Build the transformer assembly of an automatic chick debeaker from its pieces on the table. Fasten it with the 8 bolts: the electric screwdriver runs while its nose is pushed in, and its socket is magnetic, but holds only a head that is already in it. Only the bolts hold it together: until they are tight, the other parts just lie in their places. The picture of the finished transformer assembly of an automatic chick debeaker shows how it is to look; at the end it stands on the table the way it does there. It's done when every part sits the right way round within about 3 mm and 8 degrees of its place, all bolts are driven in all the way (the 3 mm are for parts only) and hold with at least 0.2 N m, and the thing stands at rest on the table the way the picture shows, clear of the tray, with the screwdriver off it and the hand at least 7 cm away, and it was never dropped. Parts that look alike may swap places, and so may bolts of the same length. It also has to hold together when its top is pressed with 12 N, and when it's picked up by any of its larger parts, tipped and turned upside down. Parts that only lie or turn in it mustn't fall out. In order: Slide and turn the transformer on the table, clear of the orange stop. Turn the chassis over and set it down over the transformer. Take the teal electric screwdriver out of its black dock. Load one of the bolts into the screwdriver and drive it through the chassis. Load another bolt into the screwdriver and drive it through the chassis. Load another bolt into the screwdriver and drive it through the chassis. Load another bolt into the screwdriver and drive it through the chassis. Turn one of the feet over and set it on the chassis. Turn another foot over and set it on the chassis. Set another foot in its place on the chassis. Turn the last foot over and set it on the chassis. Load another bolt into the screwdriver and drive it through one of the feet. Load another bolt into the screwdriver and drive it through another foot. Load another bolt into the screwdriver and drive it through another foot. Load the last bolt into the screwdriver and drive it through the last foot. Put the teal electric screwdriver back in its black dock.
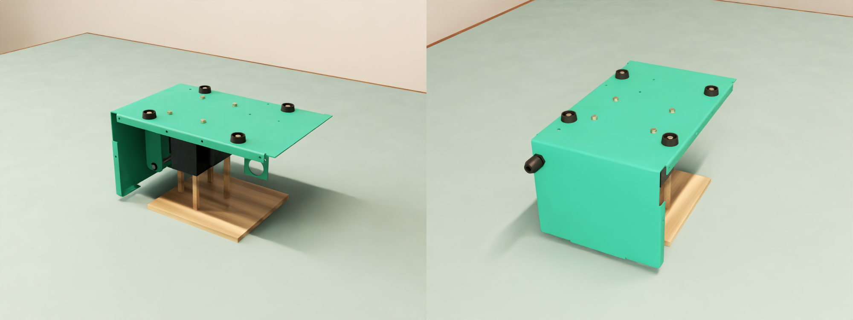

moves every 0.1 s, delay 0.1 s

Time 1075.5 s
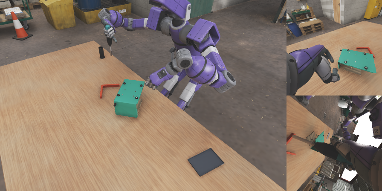C540 R435630546462536415592505461000t565596578i521531578m505526565r489524554e473642641 L512648443490590542590491542013t518473606i518434608m506456575r490460566e602644442

B499466501
B500466500
B500469500
B500471500
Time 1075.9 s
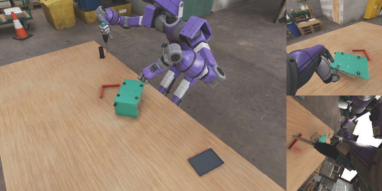C540 R426630558462536415592505461000t565596578i521531578m505526565r489524554e464642653 L503648455490590542590491542013t518473606i518434608m506456575r490460566e593644454

B500472500
B499474501
B499476501
B500479500
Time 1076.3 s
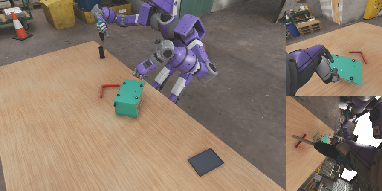C540 R419630567462536415592505461000t565596578i521531578m505526565r489524554e456642663 L496648465490590542590491542013t518473606i518434608m506456575r490460566e585644464

B500481500
B500484500
B500486500
B500488500
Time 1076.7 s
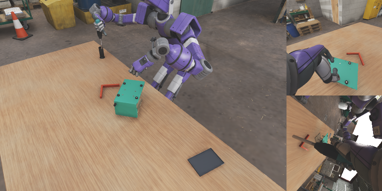C540 R414630573462536415592505461000t565596578i521531578m505526565r489524554e451642670 L491648471489590542590491542013t518473606i518434608m506456575r490460566e580644471

B500490500
B500492500
B500496500
hold
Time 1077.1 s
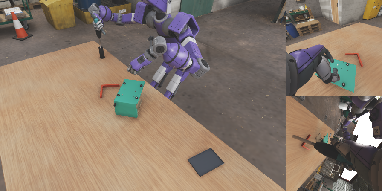C540 R412630576462536415592505461000t565596578i521531578m505526565r489524554e448642674 L489648474489590542590491542013t518473606i518434608m506456575r490460566e578644475

hold
hold
hold
hold
